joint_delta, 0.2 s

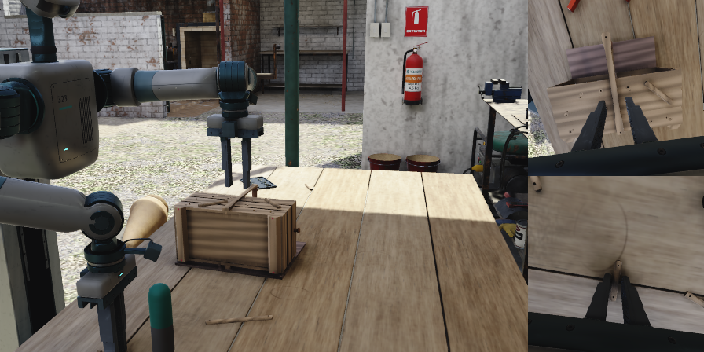R joints 80 77 -98 106 -97 74 -152, 494 -522 772, 0 0 -100, 2 -100 0, 19. L joints 92 7 -83 87 -89 98 -16, 596 -61 963, 1 1 -100, 100 -9 0, 36. Torso joints 642. Base. Camera 962 -1292 1329, -23 94 -26, 97 23 -2

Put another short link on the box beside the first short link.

R499499500498500499499497 B500500500
